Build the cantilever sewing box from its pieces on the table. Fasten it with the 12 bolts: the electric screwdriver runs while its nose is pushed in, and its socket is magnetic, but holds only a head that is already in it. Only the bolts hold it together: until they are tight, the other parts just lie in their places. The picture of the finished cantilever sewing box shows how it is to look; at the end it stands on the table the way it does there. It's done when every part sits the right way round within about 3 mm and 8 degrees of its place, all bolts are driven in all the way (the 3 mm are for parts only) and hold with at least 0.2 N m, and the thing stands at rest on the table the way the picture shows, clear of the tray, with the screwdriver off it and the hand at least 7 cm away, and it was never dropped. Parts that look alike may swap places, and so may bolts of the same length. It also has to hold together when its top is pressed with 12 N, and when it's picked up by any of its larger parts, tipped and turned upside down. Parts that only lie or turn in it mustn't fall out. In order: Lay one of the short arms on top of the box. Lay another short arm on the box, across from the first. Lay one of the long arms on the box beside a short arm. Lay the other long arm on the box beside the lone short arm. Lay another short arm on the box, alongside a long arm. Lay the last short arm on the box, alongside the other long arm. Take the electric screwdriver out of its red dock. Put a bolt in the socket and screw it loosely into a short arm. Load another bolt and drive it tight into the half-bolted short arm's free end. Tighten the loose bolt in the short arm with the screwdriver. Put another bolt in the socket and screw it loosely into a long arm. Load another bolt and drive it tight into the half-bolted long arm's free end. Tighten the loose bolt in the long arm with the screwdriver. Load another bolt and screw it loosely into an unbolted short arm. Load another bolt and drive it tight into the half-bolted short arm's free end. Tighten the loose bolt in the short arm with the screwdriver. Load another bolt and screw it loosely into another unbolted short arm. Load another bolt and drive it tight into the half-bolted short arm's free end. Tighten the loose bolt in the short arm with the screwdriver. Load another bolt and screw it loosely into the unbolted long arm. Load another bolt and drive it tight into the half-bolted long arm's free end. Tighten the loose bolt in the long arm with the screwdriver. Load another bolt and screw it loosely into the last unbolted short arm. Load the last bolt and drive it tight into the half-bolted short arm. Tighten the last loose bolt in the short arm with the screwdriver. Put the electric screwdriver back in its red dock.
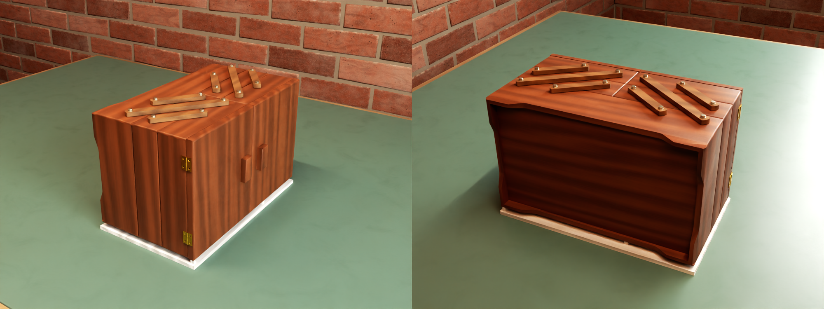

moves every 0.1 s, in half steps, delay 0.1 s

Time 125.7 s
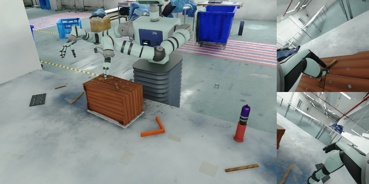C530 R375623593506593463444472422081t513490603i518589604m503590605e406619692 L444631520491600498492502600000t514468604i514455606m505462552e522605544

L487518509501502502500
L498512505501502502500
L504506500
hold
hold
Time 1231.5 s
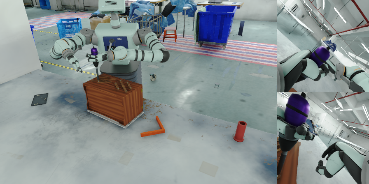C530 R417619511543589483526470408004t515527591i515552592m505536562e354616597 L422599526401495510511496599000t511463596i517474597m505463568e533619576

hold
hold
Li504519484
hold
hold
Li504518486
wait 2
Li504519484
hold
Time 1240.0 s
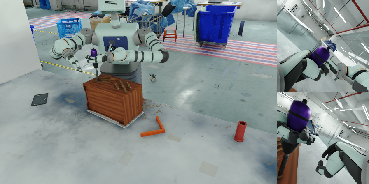C530 R417619511543589483526470408004t515527591i515552592m505536562e354616597 L422601525401496511511497599000t511462596i517473598m505463568e533620575

L508502496
L508502496
L508500496
hold
L500500502
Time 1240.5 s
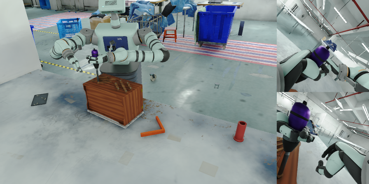C530 R417619511543589483526470408004t515527591i515552592m505536562e355616597 L423601524401496511511496599000t511462597i517474598m505463568e533619576

L492500508i504517486
L492500508
hold
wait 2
L500498502
Li503516487
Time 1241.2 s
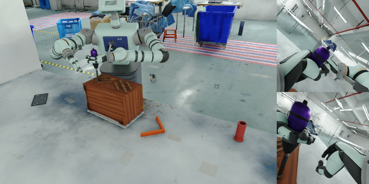C530 R417619511543589483526470408004t515527591i515552592m505536562e355616597 L422601525401496511511497599000t511463596i517474597m505463568e533620575

hold
hold
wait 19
L500496504
L500490504
L500488504
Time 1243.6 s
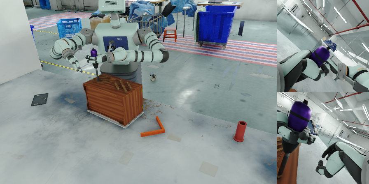C530 R417619511543589483526470408004t515527591i515552592m505536562e355616597 L422601525401496510511497599000t511463596i517474597m505463568e532620575

Le498494498
L500496506
L500500504
L500502504t514484493
L500502502i503516488
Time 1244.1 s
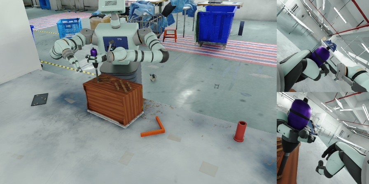C530 R417619511543589483526470408004t515527591i515552592m505536562e354616597 L422600525401495510511497599000t511463596i517474597m505463568e532620575

L504502500
L508502498
L510502495t514485493i504518485
L510502495
hold
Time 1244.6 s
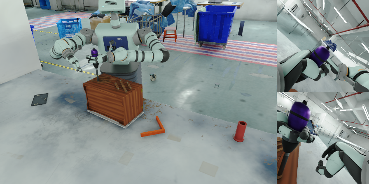C530 R417619511543589483526470408004t515527591i515552592m505536562e355616597 L423601524401496511511496599000t511462596i517473598m505463568e534619576

Li504517487
L498500504
L492500508
L492502506t514485494
Li504518485
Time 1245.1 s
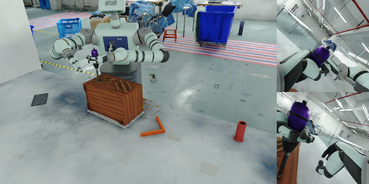C530 R417619511543589483526470408004t515527591i515552592m505536562e355616597 L422601525401496511511497599000t511462596i517473598m505463568e533620575

hold
hold
Lt514485493i503517487
hold
hold
Li504519485
Li504519484
hold
hold
Li504517486
hold
hold
Li503516487
hold
hold
Lt514485494
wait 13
L502502502
L502504502
